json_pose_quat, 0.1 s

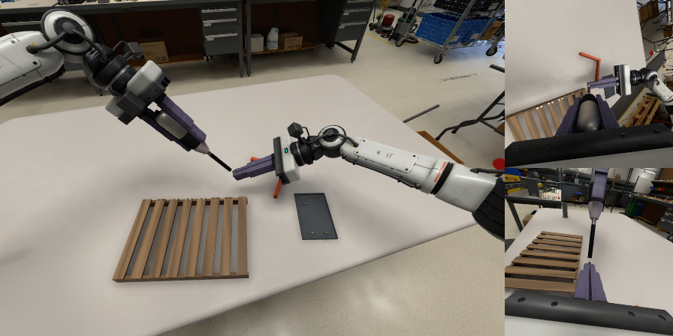R 518 49 101, 0 88 -48, 100 0 0, 2. L 513 148 226, 0 -59 -81, 0 -81 59, 36. Base. Head 1 48. Camera 149 2 539, 67 2 -74, 2 -100 0
{"right": {"position": [0.518, 0.049, 0.101], "rotation": [0.363, -0.607, -0.608, -0.361], "gripper": 0.002}, "left": {"position": [0.513, 0.148, 0.226], "rotation": [0.309, 0.951, 0.000, -0.001], "gripper": 0.036}, "base": [0.000, 0.000, 0.000], "head": [0.023, 0.838]}

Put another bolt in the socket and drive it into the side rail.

{"right": {"position": [0.515, 0.052, 0.108], "gripper": 0.000}, "left": {"position": [0.513, 0.148, 0.228], "rotation": [0.308, 0.951, 0.001, 0.000], "gripper": 0.026}}
